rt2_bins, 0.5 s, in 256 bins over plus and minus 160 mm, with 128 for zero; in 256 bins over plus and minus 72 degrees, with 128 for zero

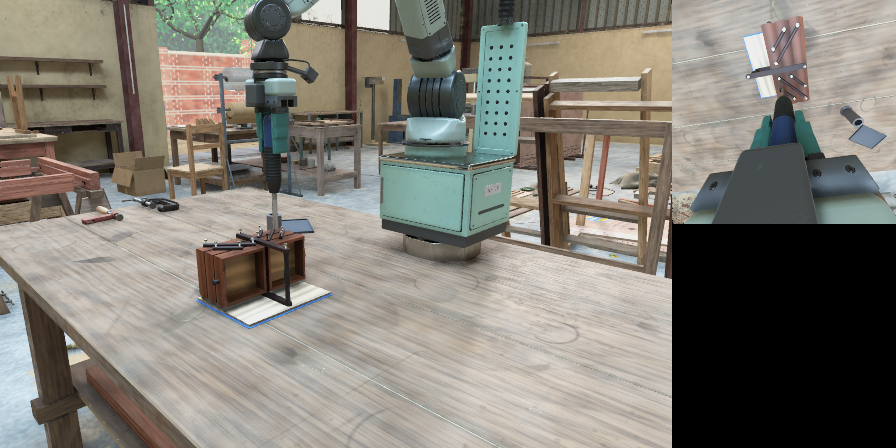R 455 -88 292, 0 0 -100, 2 -100 0, 31. Camera 1030 668 389, -68 -69 -26, -71 70 -1

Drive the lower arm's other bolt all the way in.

0 124 134 127 128 128 128 254
